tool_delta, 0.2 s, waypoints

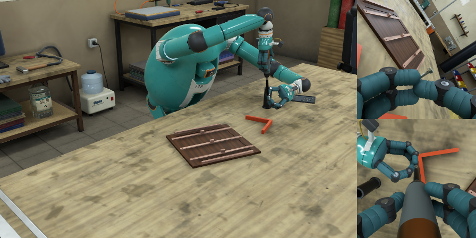R 394 530 1744, 13 99 7, -56 13 -81, 21, tips 0 -20 145, 12 17 146, -12 18 146. L 415 698 1756, -84 15 -52, -43 -77 47, 0, tips 0 5 129, 12 -5 130, -12 -4 130. Base. Camera 813, 0 41 91, 100 1 0

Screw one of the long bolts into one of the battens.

R502499500499500497486t500516494i500489496m500487495 L500501500t500500499i500501499m500501499 B500500500
